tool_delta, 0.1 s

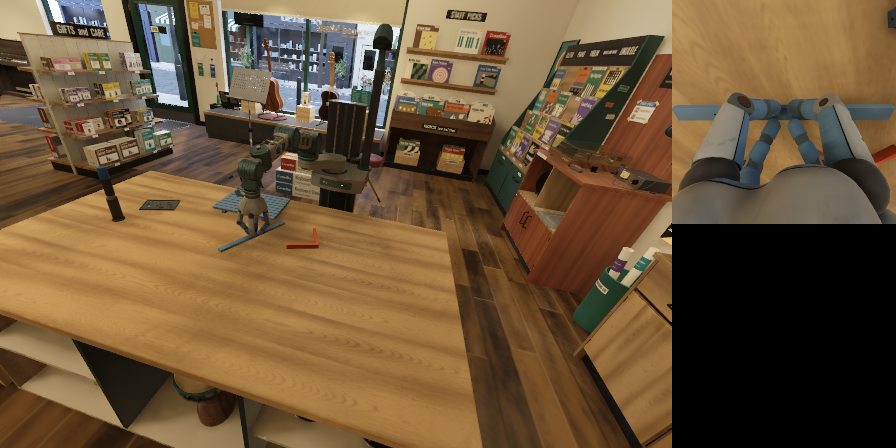R -269 640 964, 0 100 0, 100 0 8, 21, tips 0 -19 157, 20 0 157, 0 20 157, -20 0 158. Base. Camera 695, 5 51 86, 99 -10 0

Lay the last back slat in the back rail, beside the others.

R526493482501500508485t500521488i469500481m500469481r532500480 B500500500
